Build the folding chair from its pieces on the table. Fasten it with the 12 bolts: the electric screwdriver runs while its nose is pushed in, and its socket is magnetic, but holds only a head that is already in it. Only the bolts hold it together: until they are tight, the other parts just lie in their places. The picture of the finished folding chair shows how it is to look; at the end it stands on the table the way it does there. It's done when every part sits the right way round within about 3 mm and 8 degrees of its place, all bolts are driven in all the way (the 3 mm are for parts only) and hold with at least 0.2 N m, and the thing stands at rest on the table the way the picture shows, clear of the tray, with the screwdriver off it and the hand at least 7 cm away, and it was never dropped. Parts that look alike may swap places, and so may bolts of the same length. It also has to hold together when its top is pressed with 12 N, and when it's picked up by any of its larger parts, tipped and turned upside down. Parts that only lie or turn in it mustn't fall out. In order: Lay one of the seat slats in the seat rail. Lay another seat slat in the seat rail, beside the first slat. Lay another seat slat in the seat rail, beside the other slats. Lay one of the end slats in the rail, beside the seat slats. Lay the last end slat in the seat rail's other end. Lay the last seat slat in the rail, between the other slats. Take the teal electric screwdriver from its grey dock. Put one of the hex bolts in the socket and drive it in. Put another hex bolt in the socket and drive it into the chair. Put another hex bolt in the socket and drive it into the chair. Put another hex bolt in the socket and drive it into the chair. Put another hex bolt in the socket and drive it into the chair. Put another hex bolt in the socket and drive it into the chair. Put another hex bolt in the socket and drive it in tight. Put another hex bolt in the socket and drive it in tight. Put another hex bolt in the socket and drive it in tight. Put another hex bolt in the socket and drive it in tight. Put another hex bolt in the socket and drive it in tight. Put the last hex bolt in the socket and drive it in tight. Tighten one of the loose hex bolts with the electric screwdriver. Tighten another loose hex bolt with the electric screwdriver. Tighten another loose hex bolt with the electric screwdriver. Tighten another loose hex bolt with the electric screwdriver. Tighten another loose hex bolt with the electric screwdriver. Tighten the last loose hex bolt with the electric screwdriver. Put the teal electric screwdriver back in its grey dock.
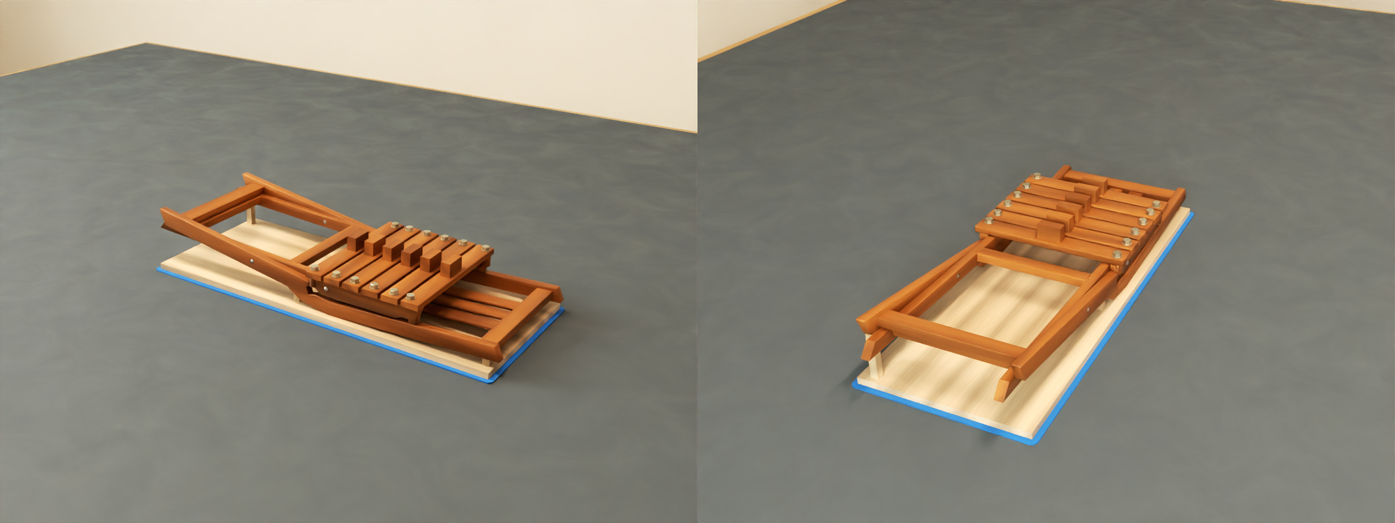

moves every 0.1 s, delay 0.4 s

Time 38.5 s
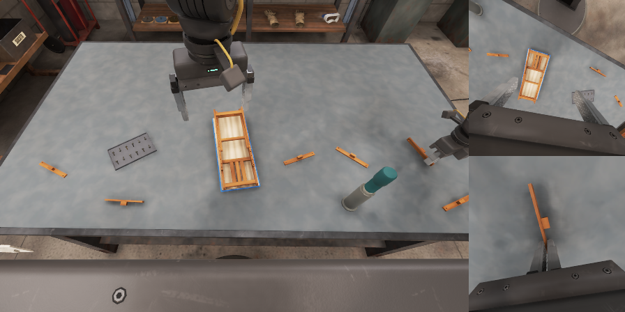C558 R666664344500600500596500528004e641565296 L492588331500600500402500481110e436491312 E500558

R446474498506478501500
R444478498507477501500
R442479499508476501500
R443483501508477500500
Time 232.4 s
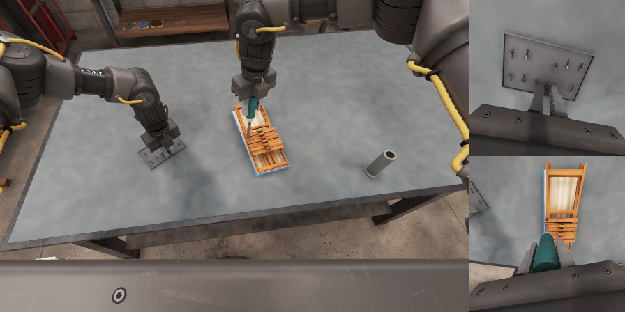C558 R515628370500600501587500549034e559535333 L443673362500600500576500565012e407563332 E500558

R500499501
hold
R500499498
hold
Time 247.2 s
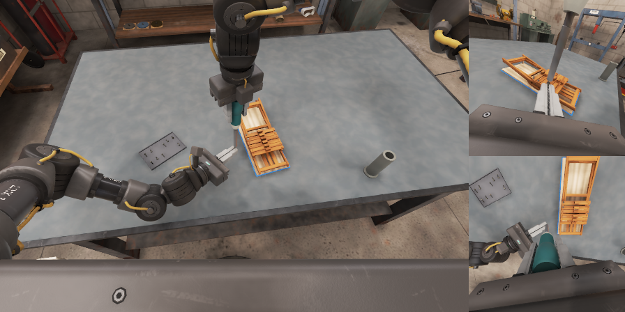C558 R503613350499600502587500549034e558523329 L503652351570518569570500429002e400610310 E500558

hold
L499499499
L499499498
L502499500
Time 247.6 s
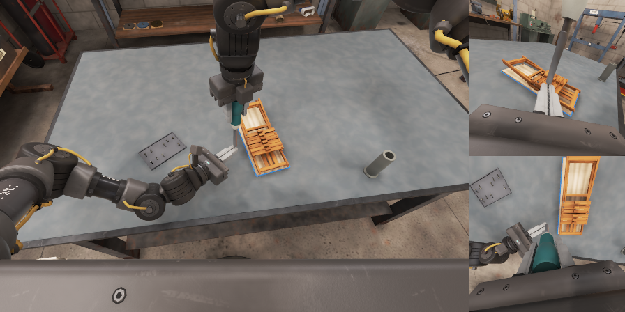C558 R503613350499600502587500549034e558523329 L503651351570518569570500429002e399609310 E500558

L502499501
L498499500
L496499499
L499499499
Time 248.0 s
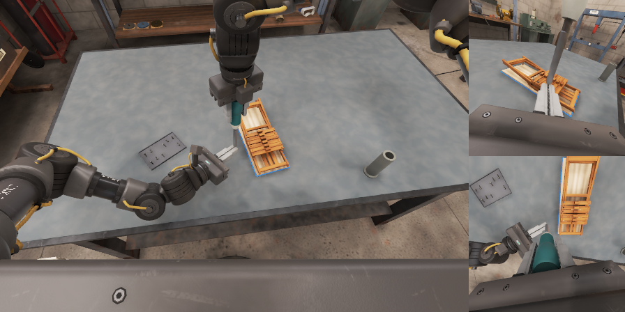C558 R503613350499600502587500549034e558523329 L503651351570518569570500429002e399609310 E500558

L502499499501500499500
hold
hold
hold
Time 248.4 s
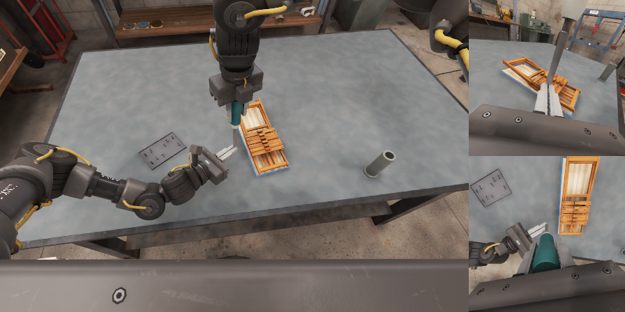C558 R503613350498600502587500549034e559523329 L502651351570518569570500429002e399609310 E500558

hold
hold
hold
hold
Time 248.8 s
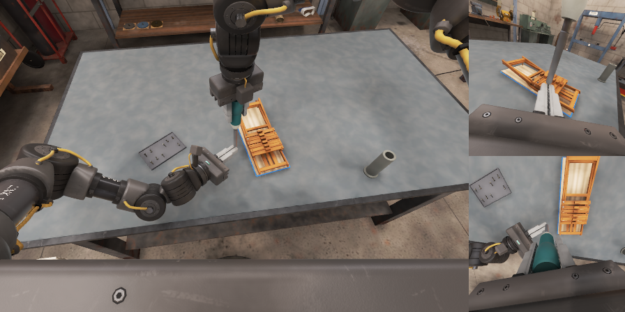C558 R503613350499600501587500549034e558523329 L503651351570517569570500429002e399610310 E500558

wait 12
L500498500502500499500
L500495500504500496500
L500493500507500493500e504507496
L500492501509500492500
L500493501508500493500
L500495501505500495500
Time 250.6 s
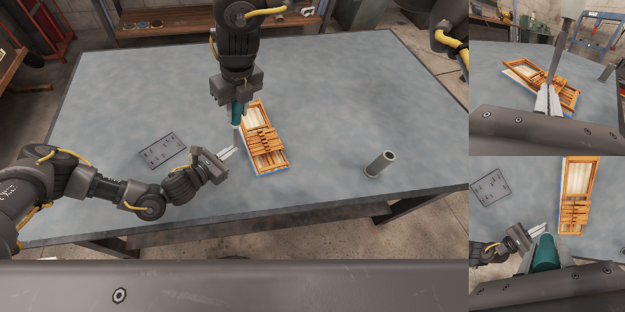C558 R503613350499600501587500549034e558523329 L503650351571515569570500428002e399610309 E500558

hold
L501499501
hold
R500502499499497499500
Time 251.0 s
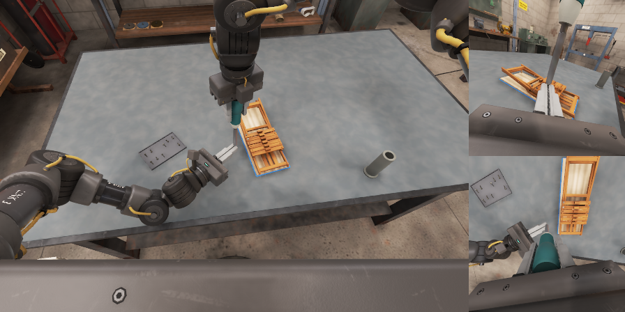C558 R503612351499600502587500549034e558523329 L503649352572504570570500428002e401613308 E500558

R500502499499495499500
R500502499499494500500
R501502499499496500500 L500499500
L500500499
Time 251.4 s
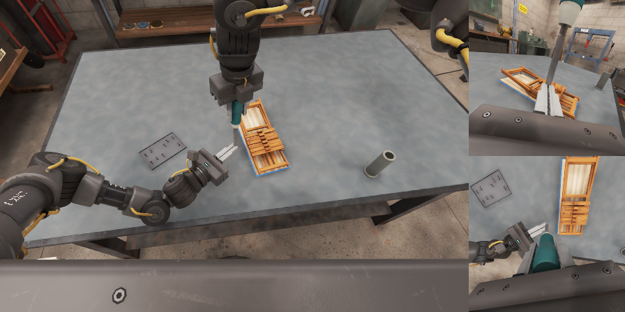C558 R503612351499600502587500550034e558523329 L503649352572502570570500428002e402614307 E500558

L500501499
hold
hold
R500501499 L500499500
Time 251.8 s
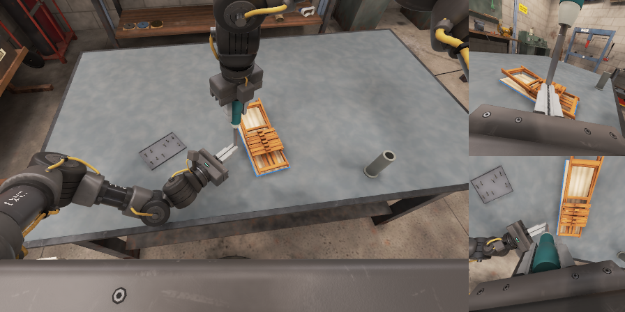C558 R503613351499600502584500555034e558523329 L503649352572503570570500428002e402614307 E500558

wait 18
L500499500500500500514
L500499500500500500508
hold
hold
hold
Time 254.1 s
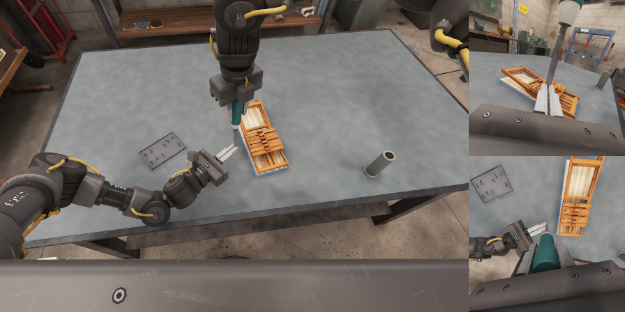C558 R503613351499600502584500555034e558523329 L503650352572503570570500428002e402614307 E500558

L497499496
L492500491
L484500485499500499500
L477501481495500499506
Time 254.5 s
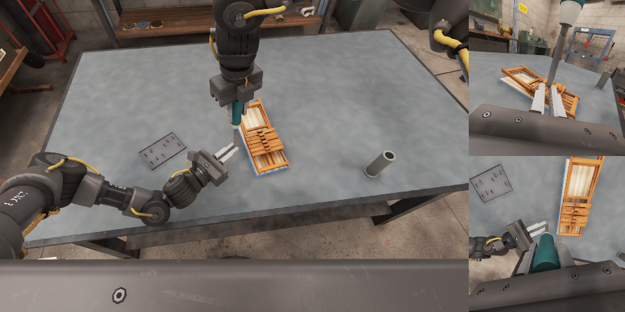C558 R503613351500600501584500555034e558523329 L503650352572503570570500428010e402614307 E500558

L470503484486499500500
L467504491476498501500
L465505498468495501500e458463499
L465506502465494501497
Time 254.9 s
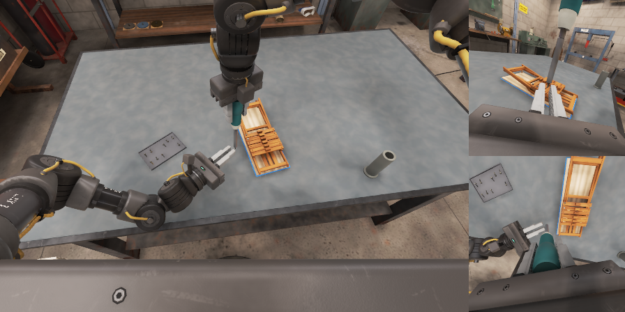C558 R503613351499600501584500555034e557523329 L497650347572504570570498428010e396614304 E500558

L465507504465492501500
L466506506466490502500
L466507508466488503500
L467506510466486504500
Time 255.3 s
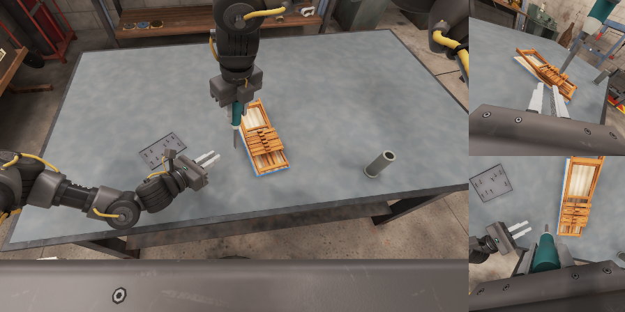C558 R503614351500600501584500555034e558523329 L485652345568531567574473438016e382602304 E500558

L466506511467484505500e503440525
L465506510468482507500
R503498502 L464507510469481508500
R506496506500501500500 L464508510470479509500
